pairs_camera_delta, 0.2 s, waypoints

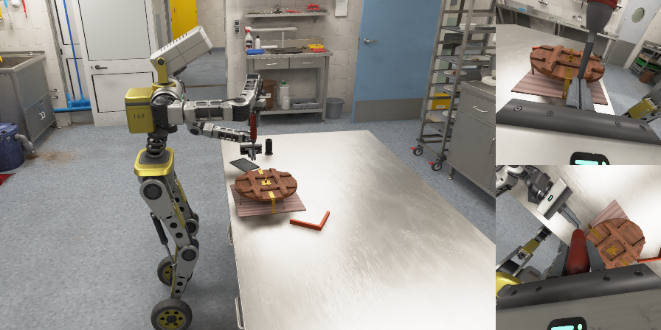R 26 -197 1929, 1 91 42, 92 16 -36, 31. L 27 -37 2014, 12 52 -85, -99 6 -11, 2. Base. Camera 926, -1 -91 -42

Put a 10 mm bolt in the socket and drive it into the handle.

R: position x=+0 y=+2 z=+1 rotation rx=+0.0 ry=+0.1 rz=-0.2 grip=-31 | L: position x=+0 y=-3 z=-2 rotation rx=-0.5 ry=+0.1 rz=-0.2 grip=-2 | base forward=+0 left=+0 turn_left=+0.0
